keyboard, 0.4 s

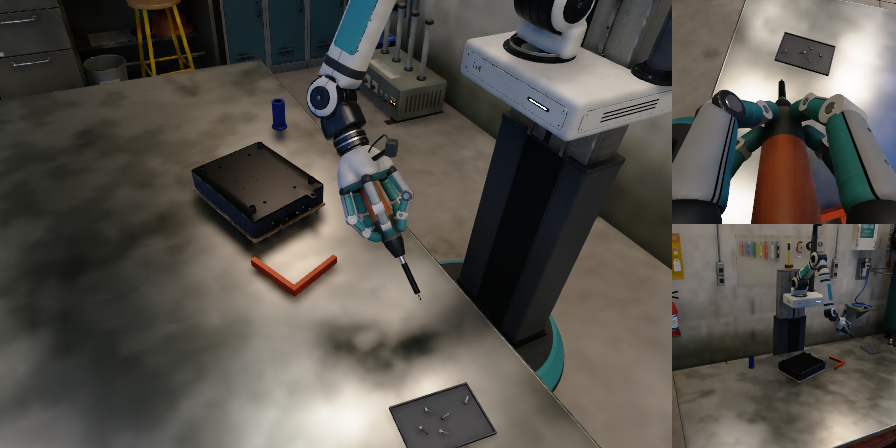R 104 566 648, 41 66 -63, -82 57 7, 31, tips 0 -21 146, 20 -6 146, 13 19 146, -14 21 146, -23 -7 145. Base. Camera 773, 2 65 76, 100 -2 0

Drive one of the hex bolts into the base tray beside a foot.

> a44 r11 w78 i5 q1 j5 x15
